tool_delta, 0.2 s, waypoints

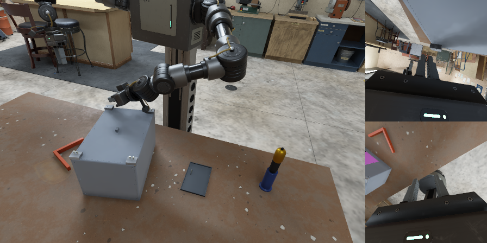R -567 394 1005, 13 97 -20, -73 23 64, 39. L -268 450 766, -77 47 43, -47 3 -88, 6. Base. Camera 678, 3 58 81, 100 -5 0

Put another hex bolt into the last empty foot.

L501506501500500500494 B500500500
